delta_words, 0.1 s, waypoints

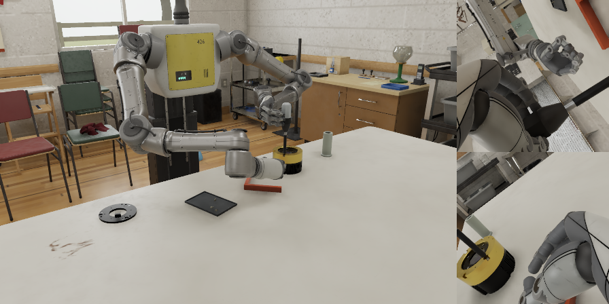R 136 497 1193, 3 43 90, 99 10 -8, 0, tips 18 39 122, 19 62 124, 6 47 80, -11 43 72. L 202 366 1327, 70 12 -71, 72 -5 70, 28, tips 15 -29 134, 26 -73 135, 7 -72 135, -12 -71 131. Base. Camera 583, -1 35 94, 100 2 0

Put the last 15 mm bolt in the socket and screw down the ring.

R left 1 away 1 tipaway 0t500500500i499500500m500500500r500500500 L up 11 tipaway 0 close 15t492471490i498514496m500507497r500505499 B500501500
